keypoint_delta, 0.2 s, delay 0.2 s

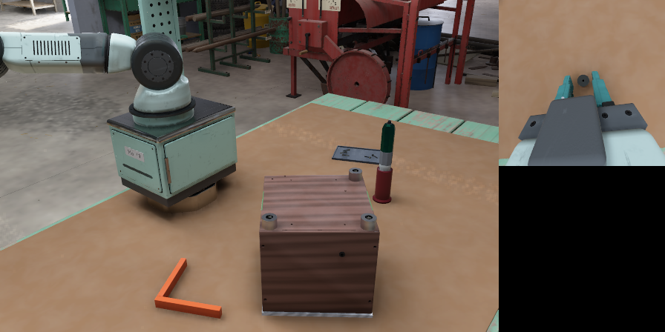R -590 590 694, 53 71 -46, -66 0 -75, 38. Camera 634, -2 45 89, 100 4 0

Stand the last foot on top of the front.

R502523499499501499499501499
